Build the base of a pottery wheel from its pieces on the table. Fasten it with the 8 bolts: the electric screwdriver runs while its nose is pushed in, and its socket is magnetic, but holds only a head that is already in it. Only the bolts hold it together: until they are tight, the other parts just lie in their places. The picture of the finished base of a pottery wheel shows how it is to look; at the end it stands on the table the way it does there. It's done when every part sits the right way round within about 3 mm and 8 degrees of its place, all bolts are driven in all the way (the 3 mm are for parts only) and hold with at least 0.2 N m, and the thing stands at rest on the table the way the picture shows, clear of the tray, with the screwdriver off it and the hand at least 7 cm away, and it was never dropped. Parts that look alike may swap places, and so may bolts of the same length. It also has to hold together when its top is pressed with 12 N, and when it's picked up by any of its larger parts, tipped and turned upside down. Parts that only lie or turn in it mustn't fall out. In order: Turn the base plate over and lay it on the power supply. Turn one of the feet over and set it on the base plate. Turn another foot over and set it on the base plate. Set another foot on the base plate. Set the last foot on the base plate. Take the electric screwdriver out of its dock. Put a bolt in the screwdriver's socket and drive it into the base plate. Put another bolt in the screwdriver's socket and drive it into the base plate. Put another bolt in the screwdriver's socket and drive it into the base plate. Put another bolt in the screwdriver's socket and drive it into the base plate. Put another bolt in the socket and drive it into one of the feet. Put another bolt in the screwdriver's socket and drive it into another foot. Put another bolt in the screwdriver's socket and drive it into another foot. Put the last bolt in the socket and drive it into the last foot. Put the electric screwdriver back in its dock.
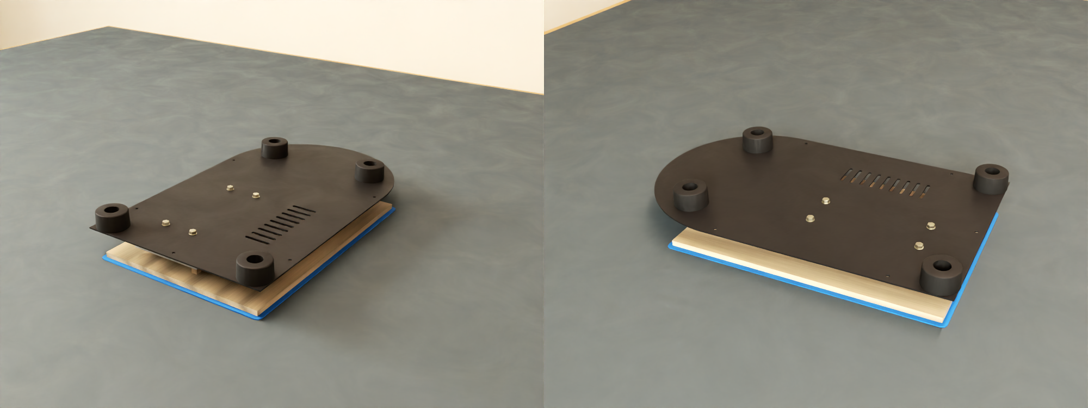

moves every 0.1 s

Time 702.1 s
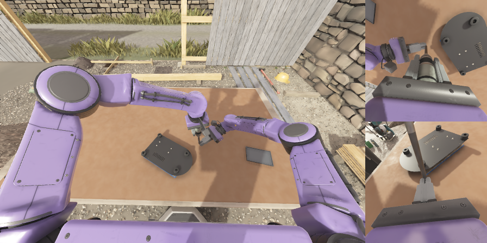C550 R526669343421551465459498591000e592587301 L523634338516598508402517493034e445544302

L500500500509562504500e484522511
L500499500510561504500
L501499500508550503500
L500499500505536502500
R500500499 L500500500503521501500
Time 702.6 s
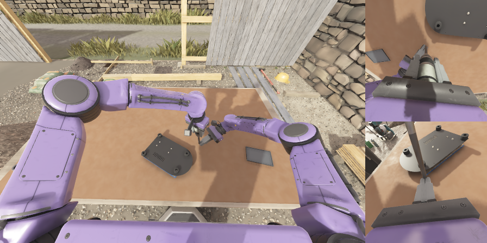C550 R526669343421551465458498591000e593587301 L521634338516598507422508563034e441551306

hold
hold
hold
hold
hold
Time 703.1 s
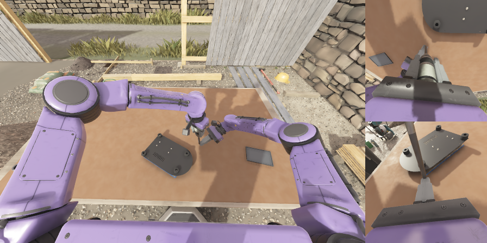C550 R526669343421551465459498591000e593587301 L521635338516598507426508567034e440551306

L500499500
hold
hold
hold
hold
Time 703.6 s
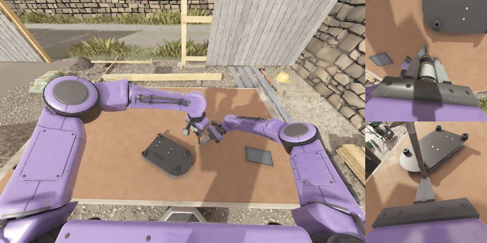C550 R526669343421551465459498591000e593587301 L521635338516598506426508567034e440552306

hold
hold
hold
hold
hold
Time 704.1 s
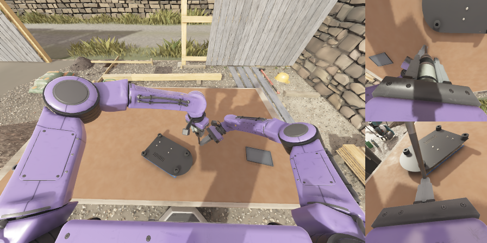C550 R526669343421551465459498591000e593587301 L521635338516598506426508567034e440551306

hold
hold
hold
hold
hold
